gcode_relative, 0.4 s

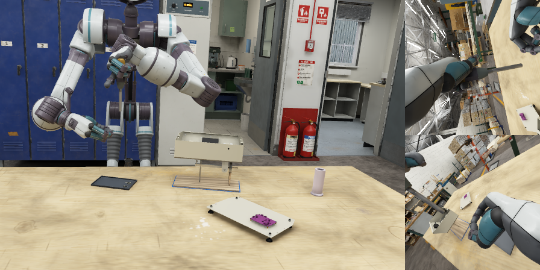R 748 -55 184, -25 90 -35, 97 22 -13, 0, tips 24 49 133, 28 65 135, 9 55 82. L 787 23 405, 68 60 -42, -69 71 -11, 0, tips 84 -118 98, 31 -47 91, 8 -51 82. Base. Camera 2123 27 532, -95 19 -24, 18 98 6

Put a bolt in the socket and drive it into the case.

T1 G91 G1 X-8.4 Y2.3 Z36.3 A14.9 B4.4 C7.8 S0.3
T2 G91 G1 X0.8 Y-23.6 Z-6.1 A-0.3 B-0.1 C-0.4 S0.0
T2 M100 (middle) 0.0 0.9 -1.4
